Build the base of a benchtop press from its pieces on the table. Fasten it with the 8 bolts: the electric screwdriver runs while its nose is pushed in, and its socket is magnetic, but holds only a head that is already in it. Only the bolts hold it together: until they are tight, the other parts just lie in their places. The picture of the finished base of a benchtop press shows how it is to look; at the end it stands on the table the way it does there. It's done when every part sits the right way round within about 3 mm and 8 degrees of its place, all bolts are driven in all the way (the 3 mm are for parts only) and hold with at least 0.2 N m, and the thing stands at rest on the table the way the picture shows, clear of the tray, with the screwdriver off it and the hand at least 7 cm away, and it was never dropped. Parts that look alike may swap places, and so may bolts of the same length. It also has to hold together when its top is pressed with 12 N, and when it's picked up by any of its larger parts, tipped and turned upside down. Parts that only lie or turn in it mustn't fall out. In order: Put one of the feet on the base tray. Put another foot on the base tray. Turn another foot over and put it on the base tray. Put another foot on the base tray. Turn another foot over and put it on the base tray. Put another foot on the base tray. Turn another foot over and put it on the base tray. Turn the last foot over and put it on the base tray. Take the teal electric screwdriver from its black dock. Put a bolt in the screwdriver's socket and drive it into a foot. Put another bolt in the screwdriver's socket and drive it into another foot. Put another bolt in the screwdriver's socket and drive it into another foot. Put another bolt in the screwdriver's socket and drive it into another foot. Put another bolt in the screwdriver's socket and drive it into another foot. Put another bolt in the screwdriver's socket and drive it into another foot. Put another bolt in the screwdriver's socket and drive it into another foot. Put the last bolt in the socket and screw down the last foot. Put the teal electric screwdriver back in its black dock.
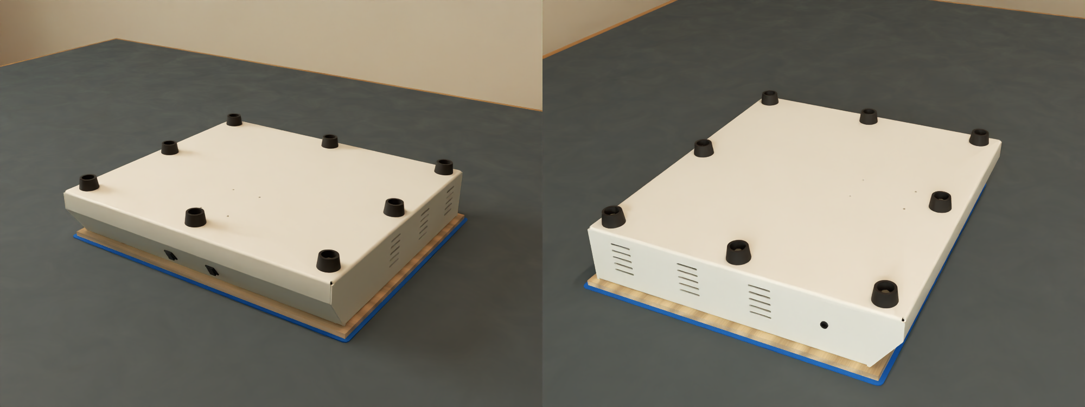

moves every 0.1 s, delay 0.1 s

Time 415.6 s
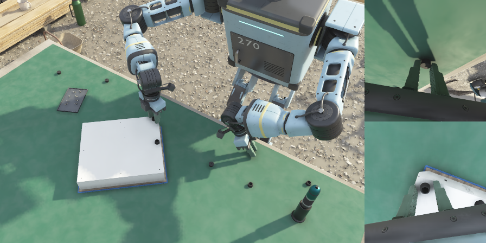C549 R471749466500600500566500425032e451681540 L572762435547587485531500595019e608683409

hold
hold
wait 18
R500497500 L500497500
R502490499e498493499 L499489500
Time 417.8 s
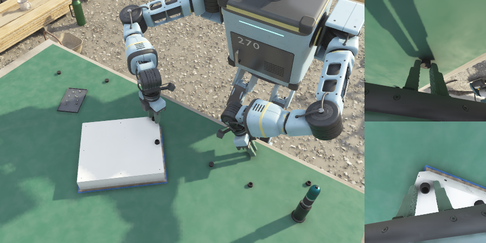C549 R471749467500600500566500425032e451681540 L572761435547587485531500595019e608683409

R505482498499500500500 L496481501e497487497
R512478495498499498500 L490477502501500502500
R517479493495499494500 L484476503503501506500
R518486492492498490500 L482481503506502511500
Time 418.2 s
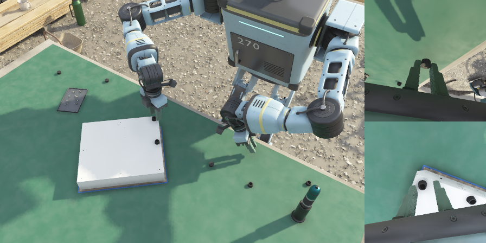C549 R475741465502600497567496426032e450677540 L569753435545588485531500595019e607677407

R517491492489498487500 L482485504507502515500
R517492492488498486500 L482488504508502516500
R517492492488498486500 L482489504508502516500
R518492492488497486500 L481489504508503517500
